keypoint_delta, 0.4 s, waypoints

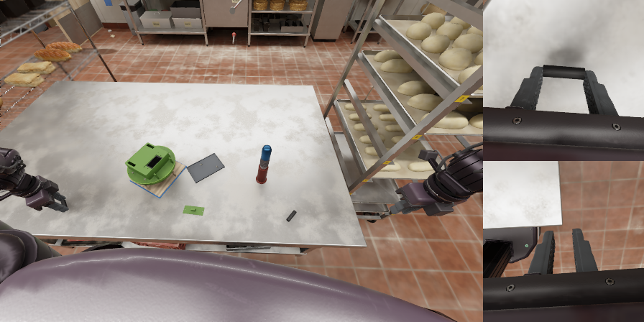R 452 496 178, 0 100 0, 100 0 0, 20. L -689 659 260, 0 100 -1, -64 1 77, 47. Base. Head 10 55. Camera 690, 0 82 57, 100 0 0

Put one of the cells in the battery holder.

R500500500500500500500500500 L620406551523502496467499489 B500500500 E499500
